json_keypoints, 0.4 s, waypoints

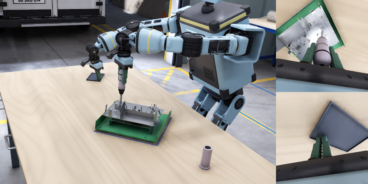R 505 -533 779, -26 -5 -97, 18 -98 0, 4. L 608 62 994, 1 0 -100, 1 -100 0, 36. Base. Camera 1226 1378 1546, -44 -81 -39, -89 45 6
{"right": {"points": [535.6, -527.3, 895.3, 502.7, -521.2, 779.4, 507.1, -544.7, 779.4]}, "left": {"points": [605.9, 62.2, 1114.1, 608.0, 34.1, 994.2, 607.3, 89.8, 994.1]}, "base": [0.0, 0.0, 0.000]}

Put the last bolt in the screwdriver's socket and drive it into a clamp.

{"right": {"points": [542.4, -525.8, 893.5, 509.4, -518.4, 777.5, 514.4, -544.9, 777.6]}, "left": {"points": [605.8, 62.4, 1115.5, 607.8, 51.8, 995.6, 607.5, 71.8, 995.4]}, "base": [0.0, -0.1, 0.000]}
